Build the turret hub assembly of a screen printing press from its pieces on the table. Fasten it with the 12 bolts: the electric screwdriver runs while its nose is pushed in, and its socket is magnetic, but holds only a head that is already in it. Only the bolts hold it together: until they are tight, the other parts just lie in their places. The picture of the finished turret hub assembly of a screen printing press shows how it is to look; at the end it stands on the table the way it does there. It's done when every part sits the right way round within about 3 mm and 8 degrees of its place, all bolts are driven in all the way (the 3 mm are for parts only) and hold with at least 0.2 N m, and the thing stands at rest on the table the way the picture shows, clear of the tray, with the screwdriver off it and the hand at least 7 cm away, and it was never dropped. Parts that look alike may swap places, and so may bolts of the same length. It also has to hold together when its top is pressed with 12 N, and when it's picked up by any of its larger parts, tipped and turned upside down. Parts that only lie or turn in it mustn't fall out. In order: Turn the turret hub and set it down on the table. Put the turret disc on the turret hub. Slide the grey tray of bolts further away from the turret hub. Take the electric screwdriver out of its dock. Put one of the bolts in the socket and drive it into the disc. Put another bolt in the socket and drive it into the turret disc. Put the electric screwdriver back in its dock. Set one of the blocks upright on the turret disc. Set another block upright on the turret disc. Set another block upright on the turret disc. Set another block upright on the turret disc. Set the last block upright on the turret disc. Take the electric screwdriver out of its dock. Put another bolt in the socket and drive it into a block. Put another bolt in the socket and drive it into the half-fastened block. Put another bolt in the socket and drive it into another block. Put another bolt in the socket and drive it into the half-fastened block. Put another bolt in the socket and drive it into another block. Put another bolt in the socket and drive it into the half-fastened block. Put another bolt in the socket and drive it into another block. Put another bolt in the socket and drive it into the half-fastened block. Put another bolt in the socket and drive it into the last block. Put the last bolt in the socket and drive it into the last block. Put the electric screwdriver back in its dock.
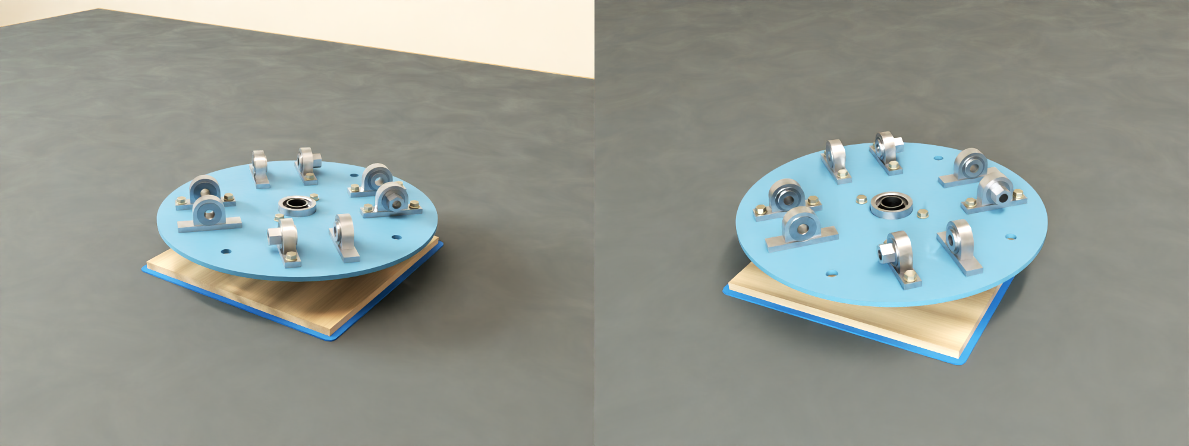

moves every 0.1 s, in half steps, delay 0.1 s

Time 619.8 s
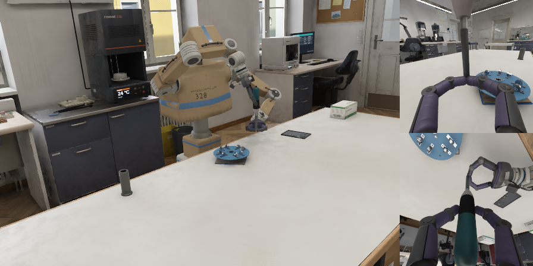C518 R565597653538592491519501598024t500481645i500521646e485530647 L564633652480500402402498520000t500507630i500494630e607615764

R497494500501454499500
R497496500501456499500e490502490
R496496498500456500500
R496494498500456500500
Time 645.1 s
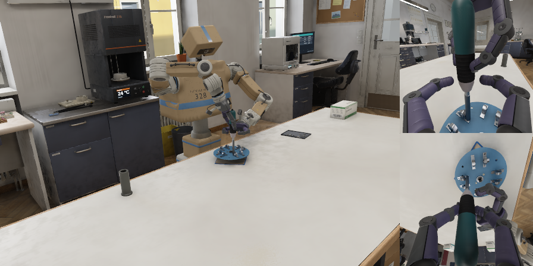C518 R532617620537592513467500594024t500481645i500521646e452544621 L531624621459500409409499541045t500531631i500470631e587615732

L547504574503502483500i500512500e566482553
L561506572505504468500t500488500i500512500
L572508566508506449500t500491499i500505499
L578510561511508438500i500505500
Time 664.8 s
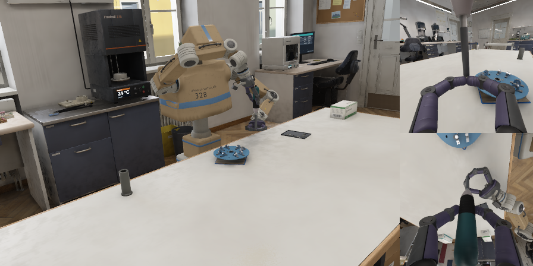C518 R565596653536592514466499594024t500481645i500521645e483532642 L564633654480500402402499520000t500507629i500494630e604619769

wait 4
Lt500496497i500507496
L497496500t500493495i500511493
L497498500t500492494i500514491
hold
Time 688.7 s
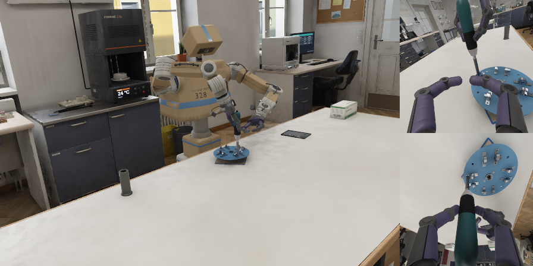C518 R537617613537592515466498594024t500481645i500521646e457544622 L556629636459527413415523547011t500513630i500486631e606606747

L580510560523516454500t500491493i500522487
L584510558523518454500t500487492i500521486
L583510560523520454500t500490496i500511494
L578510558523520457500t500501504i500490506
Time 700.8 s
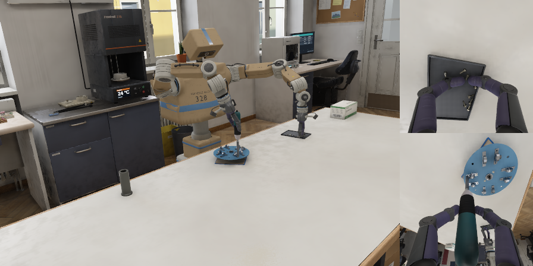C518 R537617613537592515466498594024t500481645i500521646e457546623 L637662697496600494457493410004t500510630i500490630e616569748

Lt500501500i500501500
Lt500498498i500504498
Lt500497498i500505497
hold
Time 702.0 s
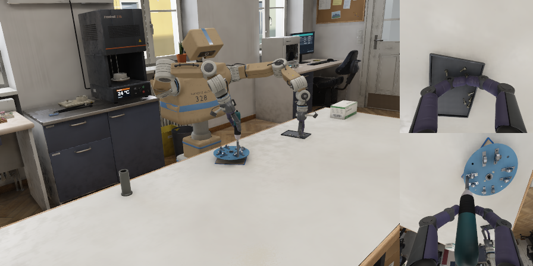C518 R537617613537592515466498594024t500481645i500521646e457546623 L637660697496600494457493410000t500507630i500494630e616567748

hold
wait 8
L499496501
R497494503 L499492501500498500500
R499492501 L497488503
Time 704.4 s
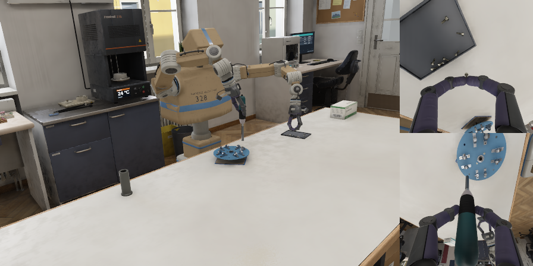C518 R545600625536592514466499594024t500481645i500521646e464537630 L624651690489594468546476414000t500507630i500494630e621571765

R535488555 L462490486487440531500
R532492555 L467490487490442531500t500498499
R530490554 L468490486490444534500e502518523
R531488551 L467492485489446535500
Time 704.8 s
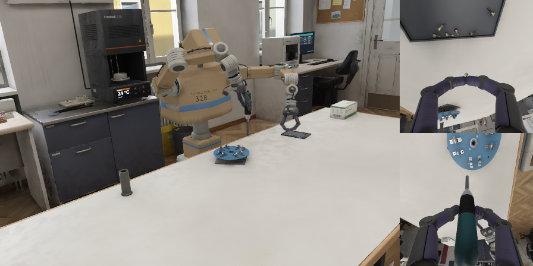C518 R553599636536592514466499594024t500481645i500521646e471536634 L617649687486588455582485445000t500507630i500494630e622576772

R532488549 L465492483490446536500
R531488548 L467492485491448541500
R525490542499500499500e530492527 L465494486491450544500
R520490533 L467494487491450544500
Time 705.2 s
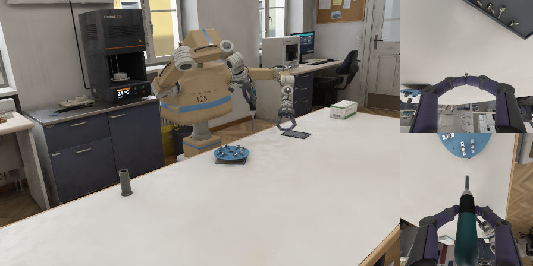C518 R561597647536592514466499594024t500481645i500521646e479535640 L610648683483580442598508482000t500507630i500494630e622581777

R513492526 L465494486491450544500
R506496516 L465492486493454545500
R502496511 L464492484492456548500
R498496507 L467492485492458548500
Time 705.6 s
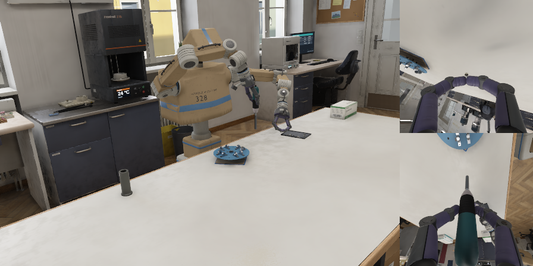C518 R565596653536592513466500594024t500481645i500521646e482534644 L603647680481571432590540516000t500507630i500494630e621586781

R497496503 L478494491496474531500
hold
L497498500499498501500
hold
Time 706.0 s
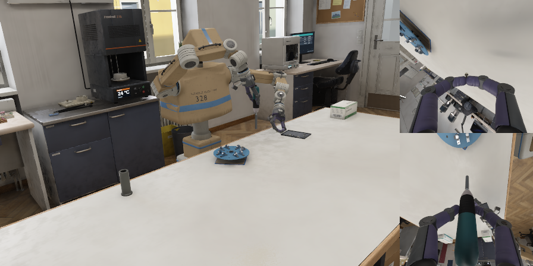C518 R565596653536592513466500594024t500481645i500521646e483534644 L598646678480564426574560532000t500507630i500494630e621590783

L497496500
hold
hold
L493496498498496507500
R494498500 L479492492496480528500
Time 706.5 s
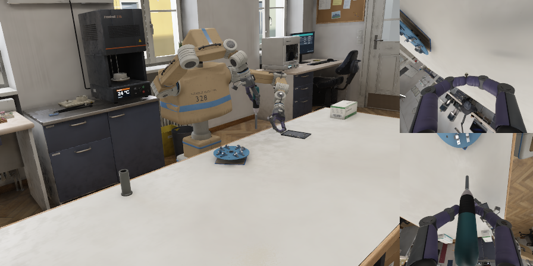C518 R565596653536592513466500594024t500481645i500521646e483534644 L598646678480564425574560532000t500507630i500494630e621590783

R492498500 L469490487495468545500
L465492486494464552500
L465492486494464555500
L465492486495464556500e491526502
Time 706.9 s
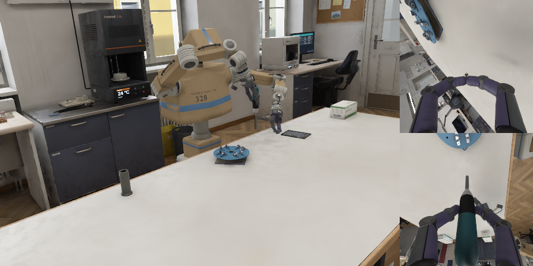C518 R565596653536592513466500594024t500481645i500521646e482534643 L593645675479555419546578542000t500507630i500494630e619594784

L465492486495468556500
L465492486494472558500
L465492483495474559500
L465492483493474561500
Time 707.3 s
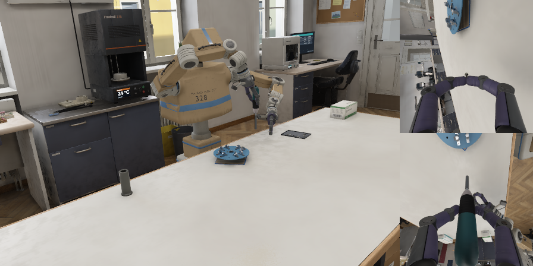C518 R565596653536592513466500594024t500481645i500521646e482534643 L585643671478543412498590544000t500507630i500494630e617601785

L467494485493476561500
L467494485495478562500
L465494483495482562500
L465494483496484561500e481538488
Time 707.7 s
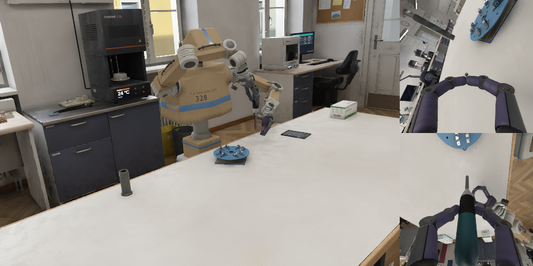C518 R565596653536592513466500594024t500481645i500521646e482534643 L579642667477529407450579537000t500507630i500494630e613610784

L464494484498486562500
L464494484496488564500
L464494484495490562500
Ri500459476 L468494483495492559500
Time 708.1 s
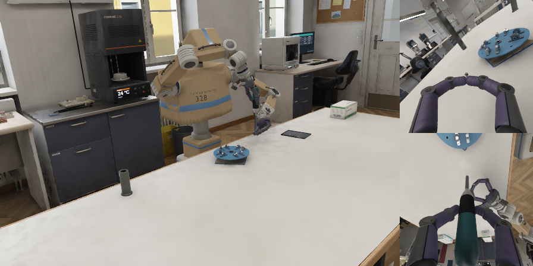C518 R565596653536592513466500594024t500481645i500521646e482534644 L572640663477516404416547528000t500507630i500494630e608618782

L472494482497492552500
L475496482497494544500
L478494482496496534500e478524479
L482494481498496521500
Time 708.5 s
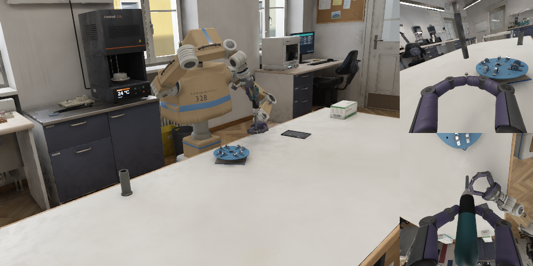C518 R565596653536592513466500594024t500481645i500521646e482534644 L566639659478504403403511522000t500507630i500494630e601627779

L487498480501496513500
L491498481500498506500
L494498484500500503500
L496498490
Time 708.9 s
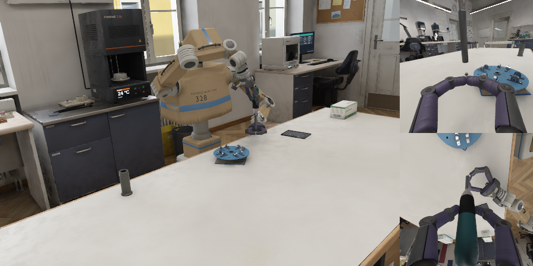C518 R565596653536592513466500594024t500481645i500521646e482534644 L564639655480500402402500520000t500507630i500494630e598630775

L496496496
hold
hold
hold
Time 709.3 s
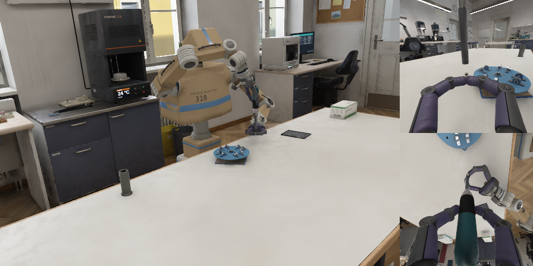C518 R565596653536592513466500594024t500481645i500521646e482534644 L563639653480500402402499520000t500507630i500494630e598630773

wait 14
L499494499499500499500
L499488499497500494500
L499482499498500486500
L499482501495500477500
L500484500494500470500
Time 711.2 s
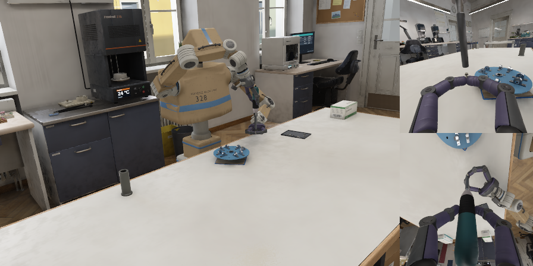C518 R565596653536592513466500594024t500481645i500521646e482534644 L563637653480500402402504520000t500507630i500494630e599629773

L500488500493500466500
L500490500493500469500
hold
L499498501499500496500
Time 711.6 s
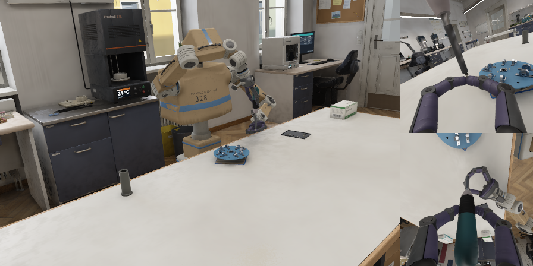C518 R565596653536592513466500594024t500481645i500521646e482534644 L564635653480500402406528519000t500507630i500494630e600628773

hold
hold
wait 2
L497496500500500497500
L497494500499500490500
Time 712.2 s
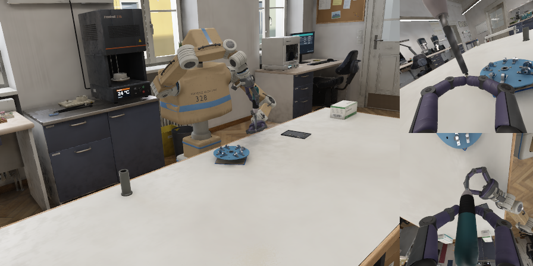C518 R565596653536592513466500594024t500481645i500521646e482534644 L564635653480500402406529519000t500507630i500494630e600628773

L497492500498500486500
hold
L499494499
L500494500
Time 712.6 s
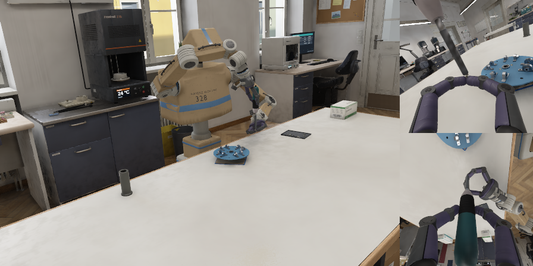C518 R565596653536592513466500594024t500481645i500521646e482534644 L564634653480500402409536519000t500507630i500494630e601627772

L501496501
L501496501
L500496500501500504500
L497498500504500519500
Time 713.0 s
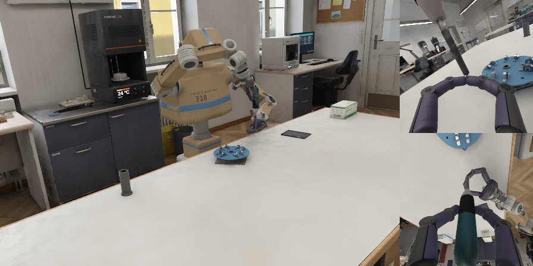C518 R565596653536592513466500594024t500481645i500521646e482534644 L564634653480500402409536519000t500507630i500494630e601627772

L494498500506500533500
L493498501508500539500e497502497
L493498501508500539500
L493498501509500536500
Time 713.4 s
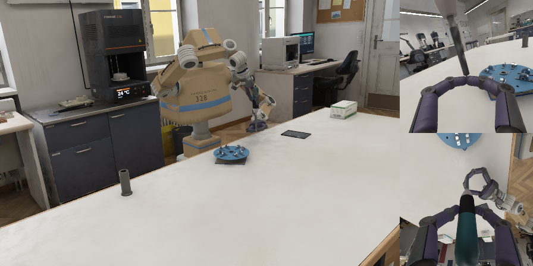C518 R565596653536592513466500594024t500481645i500521646e482534644 L564634653480500402403516520000t500507630i500494630e600628773

L491500502507500534500
L491498502506500527500
L496496501504500516500
L500496500499500493500
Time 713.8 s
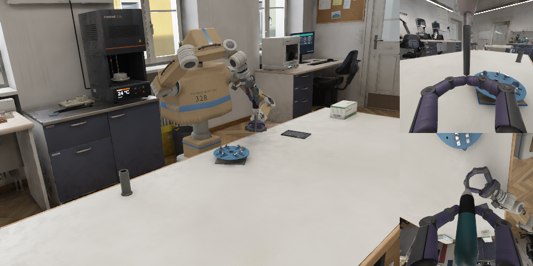C518 R565597653536592513466500594024t500481645i500521646e482534644 L563634653479500402403490520000t500507630i500494630e599629773

L500496500495500477500
L500492500495500483500
L497490500
L497490500
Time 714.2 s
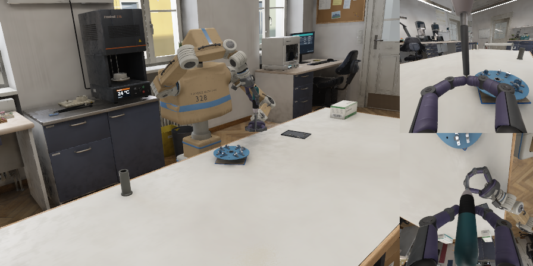C518 R565596653536592513466500594024t500481645i500521646e482534644 L563634653479500402402499521000t500507630i500494630e599629773

L497492500
R497500500
hold
R496498501
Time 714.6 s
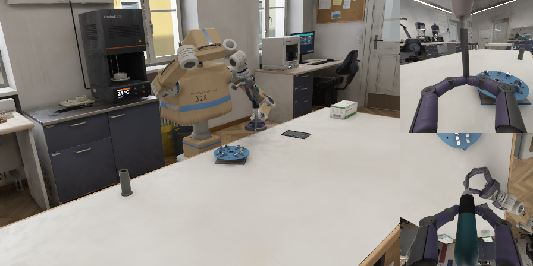C518 R565596653536592513466500594024t500481645i500521646e482534644 L563633653479500402402499521000t500507630i500494630e600628773

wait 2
Lt500498499i500504497
Lt500499500i500503498
L499496501
L499498501i500502498
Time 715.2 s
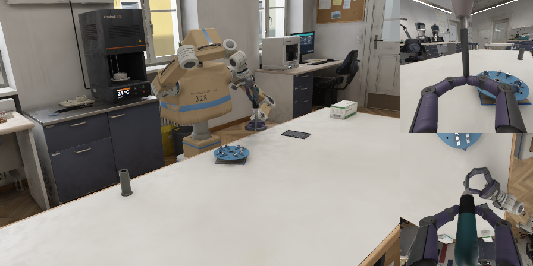C518 R565596653536592513466500594024t500481645i500521646e482534644 L563633653479500402402499521000t500508630i500494630e600628773

L499502501t500499499i500501500
L497506500501500499500
L497508500
L497508503i500500501
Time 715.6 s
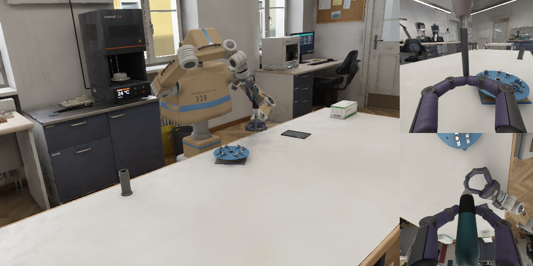C518 R565597653536592513466500594024t500481645i500521646e482534643 L563634653479500402402499521000t500507630i500495630e599629773

L497508503
L499510501
L497510500
L497508500
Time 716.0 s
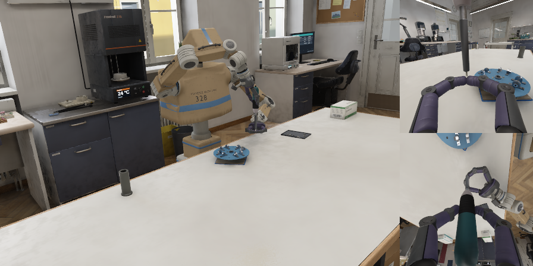C518 R565597653536592513466500594024t500481645i500521646e482534643 L564636653479500402402499521000t500507630i500494631e599629773

L497506500
hold
hold
hold
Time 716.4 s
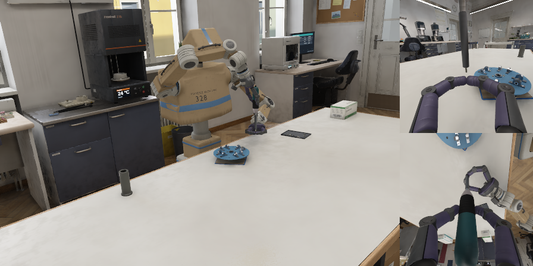C518 R565597653536592513466500594024t500481645i500521646e482534643 L563638653479500402402499521000t500507630i500494631e598630773

hold
L499496501
hold
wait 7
R490496495 L497496511t500501500i500499500
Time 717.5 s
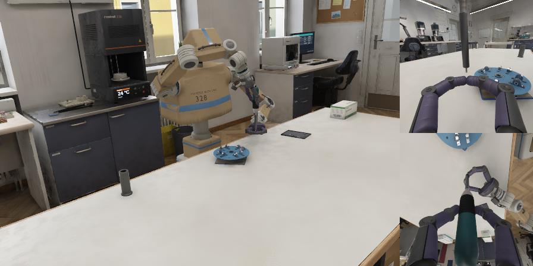C518 R565597653536592513466500594024t500481645i500521646e482534643 L564637653479500402402499521000t500507630i500494631e598630773

R476496486 L497492530t500509501i500490500
R460502472 L483480526500496500500t500519501i500480501
R444512457 L453462497500488500500t500521500i500478500e480518481
R434522447 L430450469500486500500
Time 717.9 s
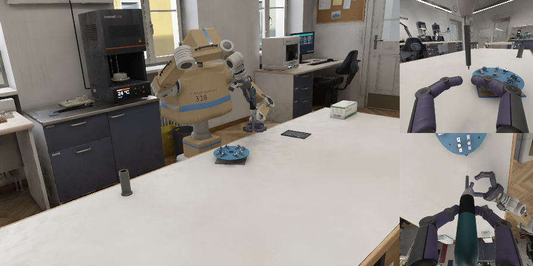C518 R559597649536592513466500594024t500481645i500521646e478534640 L562635657482501402402499518022t500521631i500482631e598630777

R431524446501500499500 L424446462500486500500
R439522455 L432450468500486500500
R446520463 L437454474500488500500
R460518472 L451464474499490501500
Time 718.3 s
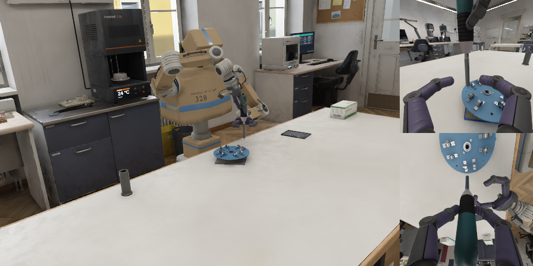C518 R546603638537592514466499594024t500481645i500521646e465538629 L547625649492501400400499508044t500531630i500470631e587637765

R475520482 L470478471
R486526491e492512491 L484490471499496499500
R494528497 L494496479
R499526501 L498498489500500500500e503492483
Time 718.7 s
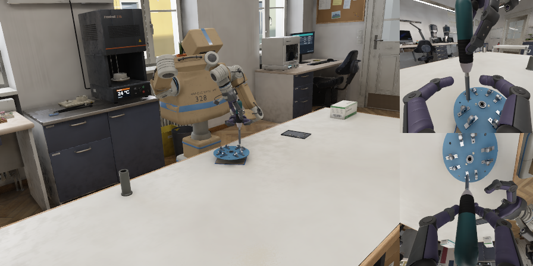C518 R541609634537592514466499594024t500481645i500521646e460541626 L541621642496500400400499504044t500531630i500470631e577640756

R498520504 L500498497
R498510504 L501498501
R498502504
hold
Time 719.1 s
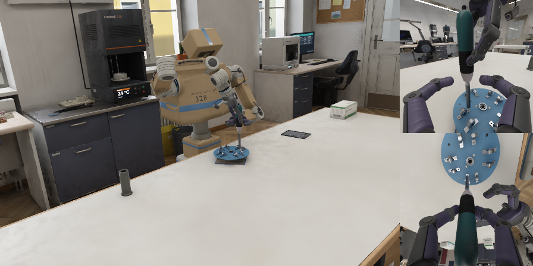C518 R541614634537592514466499594024t500481645i500521646e459544624 L541621641496500400400499504044t500531630i500470631e577639754

R500496503
hold
hold
hold
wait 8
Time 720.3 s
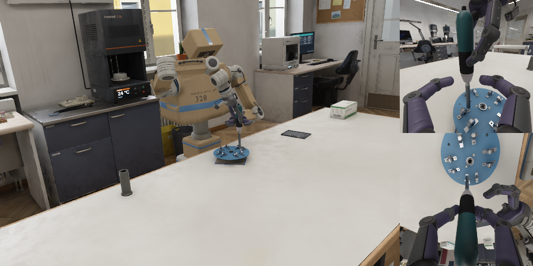C518 R541614634537592514466499594024t500481645i500521646e460544624 L541621641496500400400499504044t500531630i500470631e577639754

hold
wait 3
R501498501
R503500503
R503498503
